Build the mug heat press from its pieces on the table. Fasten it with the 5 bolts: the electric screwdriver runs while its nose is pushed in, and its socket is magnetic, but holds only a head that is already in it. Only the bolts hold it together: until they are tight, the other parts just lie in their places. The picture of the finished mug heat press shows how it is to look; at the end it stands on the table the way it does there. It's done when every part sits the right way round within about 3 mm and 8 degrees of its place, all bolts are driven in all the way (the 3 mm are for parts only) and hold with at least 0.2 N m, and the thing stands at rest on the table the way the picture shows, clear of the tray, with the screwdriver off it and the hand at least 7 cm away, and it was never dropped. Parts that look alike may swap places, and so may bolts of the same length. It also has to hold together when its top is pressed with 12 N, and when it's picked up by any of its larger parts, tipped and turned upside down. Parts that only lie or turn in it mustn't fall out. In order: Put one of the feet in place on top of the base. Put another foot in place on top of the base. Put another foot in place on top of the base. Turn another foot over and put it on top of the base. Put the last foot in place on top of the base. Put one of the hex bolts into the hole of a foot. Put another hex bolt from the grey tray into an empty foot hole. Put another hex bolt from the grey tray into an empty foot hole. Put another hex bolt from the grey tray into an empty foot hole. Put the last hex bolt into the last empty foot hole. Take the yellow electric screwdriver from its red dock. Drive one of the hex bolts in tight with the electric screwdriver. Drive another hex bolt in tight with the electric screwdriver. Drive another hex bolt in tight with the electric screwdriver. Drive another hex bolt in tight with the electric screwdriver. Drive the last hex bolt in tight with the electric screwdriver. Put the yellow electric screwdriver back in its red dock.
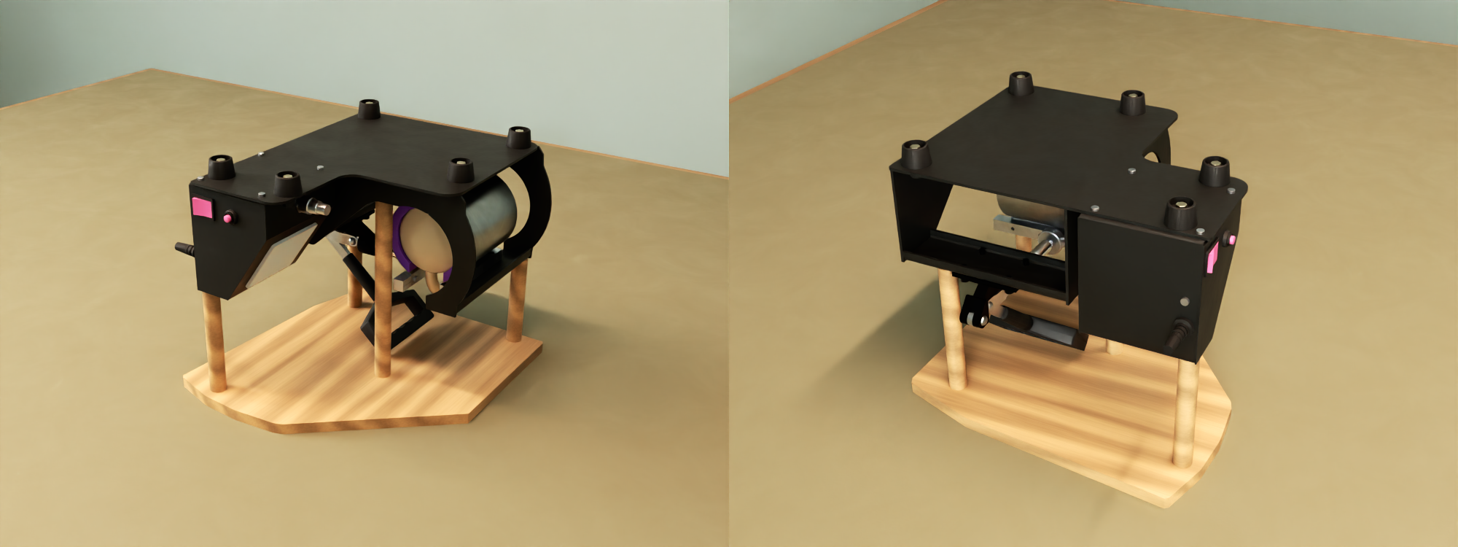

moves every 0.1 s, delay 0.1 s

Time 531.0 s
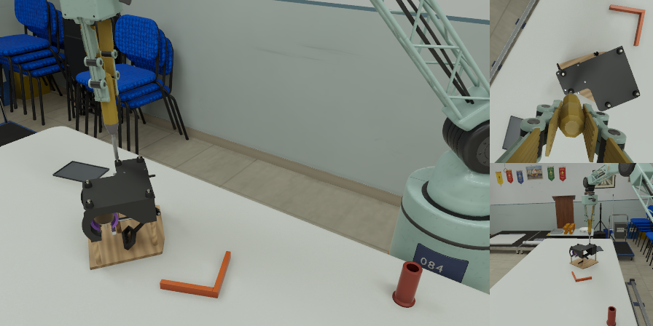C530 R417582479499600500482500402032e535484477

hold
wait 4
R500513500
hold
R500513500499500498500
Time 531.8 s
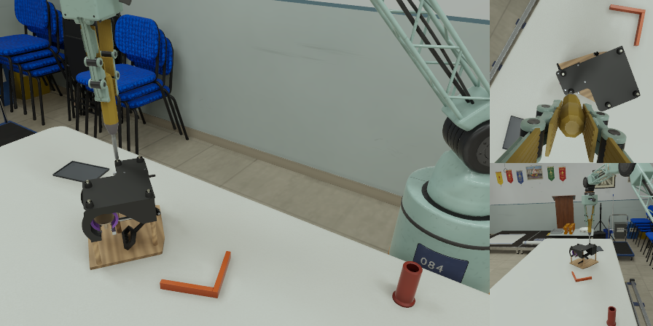C530 R417582479499600500482500402032e535484477

hold
hold
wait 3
R500510499
R500507500
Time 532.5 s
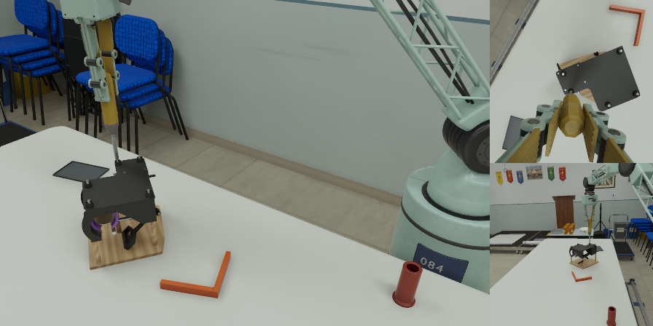C530 R417582479499600500482500402032e535484477

R500504500
R500501500
R500498499
R501496499
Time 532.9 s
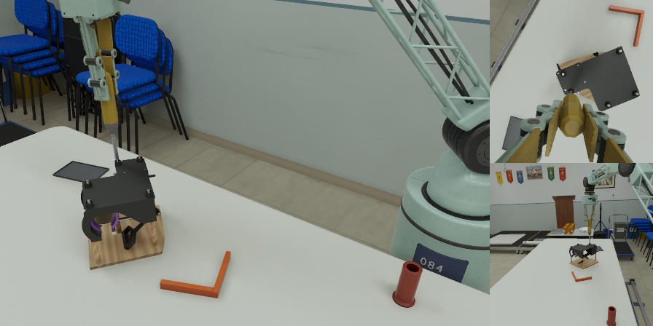C530 R417581480500600500482500402032e534485477

R501495499
R500492500
hold
hold
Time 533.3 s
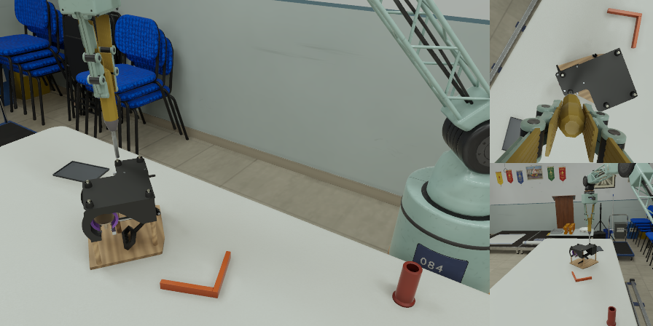C530 R417579479501600500482500402032e534485477

R500499500
hold
hold
R500497501
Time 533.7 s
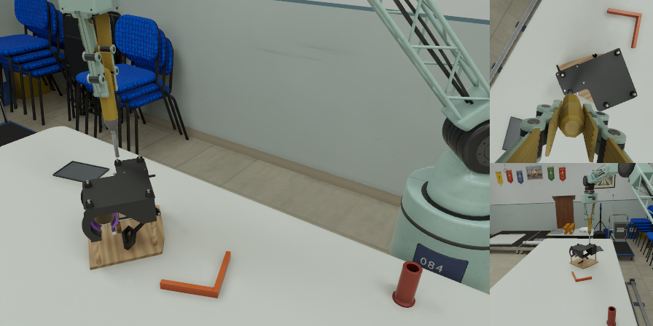C530 R417579479501600500482500402032e534485477

R500493503
R499490507
R497494516
R496499522
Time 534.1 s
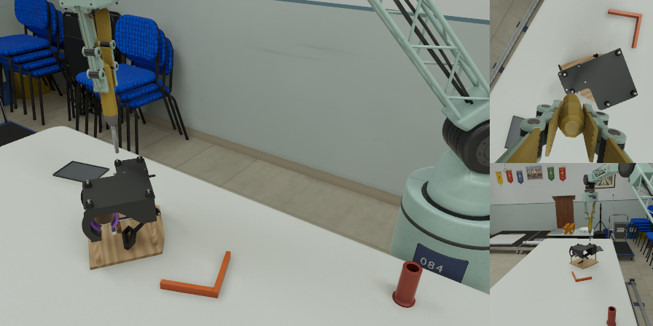C530 R416576482501600500482500402032e533485478

R495502521
R497500514
hold
R500499501
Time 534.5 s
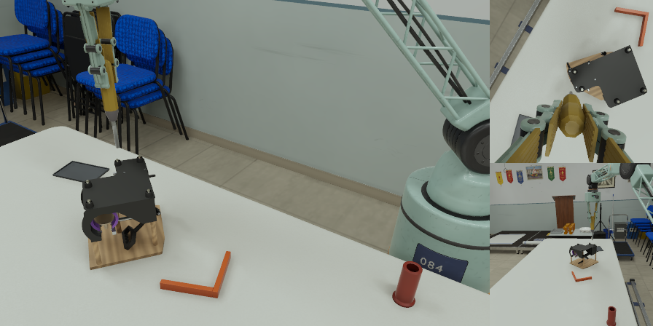C530 R415577489501600499482499402032e532487482

hold
hold
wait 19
R500499499
R501500497
